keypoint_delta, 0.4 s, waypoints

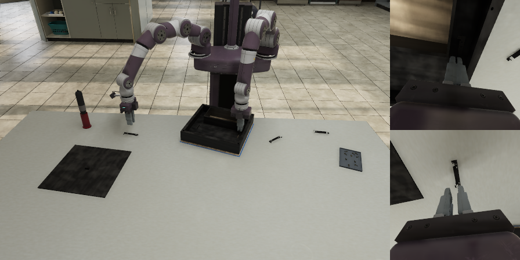R -330 784 1224, 0 100 0, 23 0 97, 16. L 238 822 1219, 5 100 -3, 92 -5 -38, 2. Base. Camera 877, 0 56 83, 100 0 0

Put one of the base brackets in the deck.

R500500500 L500514501505499498496499501 B500500500
